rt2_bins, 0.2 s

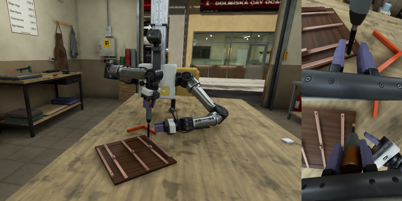R 545 15 970, -13 -17 -98, -81 59 0, 30. L 539 61 841, 17 -98 -14, -99 -17 0, 24. Base. Camera 1449 161 1235, -96 -14 -25, -15 99 2

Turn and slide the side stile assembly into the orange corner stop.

0 129 128 128 129 128 197 255 128 128 128 128 128 128 189 128 128 128
